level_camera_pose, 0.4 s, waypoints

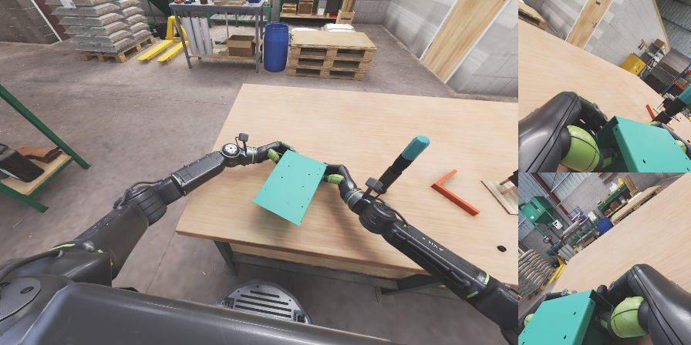R 187 465 391, -84 25 48, 50 -2 87, 0, tips 14 41 124, 20 51 124, 4 52 125, -13 53 121, -28 52 109. L 122 464 432, 85 26 -47, -50 8 -86, 19, tips 15 -30 124, 21 -64 125, 4 -64 125, -13 -65 121, -27 -66 109. Base. Head 9 50. Camera 1288, 0 77 64, 100 0 0
R547616348416525548550498587000t500500500i500500500m500500500r500500500l500500500 L531616358585526453450508414019t500500500i500500500m500500500r500500500l500500500 B500500500 E500500

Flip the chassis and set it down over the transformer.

R547617348417527548550500587000t506536480i501491496m501492496r502490495l502496498 L531616358584526453450507414010t500496500i500505500m500504500r500506500l500506500 B500501500
